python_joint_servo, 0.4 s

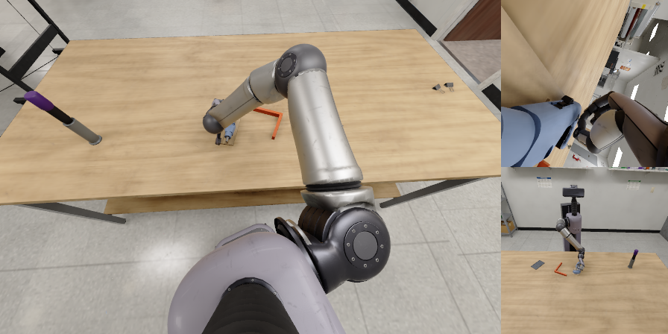R joints 112 17 35 94 39 64 -116, 614 -154 45, 31 -75 -58, 92 38 0, 0, tips 15 33 90, 16 45 91, 6 36 58, -8 34 52. Torso joints 670. Base. Head -24 64. Camera 108 -26 562, 40 -18 -90, -41 -91 0
arm.servo_j([1.948, 0.291, 0.609, 1.643, 0.688, 1.115, -2.022])
arm.gripper.move(0.000)
arm.move_thumb(0.015, 0.033, 0.090)
arm.move_index(0.016, 0.045, 0.091)
arm.move_middle(0.006, 0.036, 0.058)
arm.move_ring(-0.008, 0.034, 0.052)
torso.move(0.670)
base.move(0.000, 0.000, 0.000)
head.move(-0.417, 1.117)

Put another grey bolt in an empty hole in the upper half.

arm.servo_j([1.915, 0.207, 0.573, 1.616, 0.656, 1.221, -2.012])
arm.move_thumb(0.015, 0.035, 0.089)
arm.move_index(0.016, 0.044, 0.090)
base.move(0.000, 0.000, 0.001)
head.move(-0.416, 1.117)
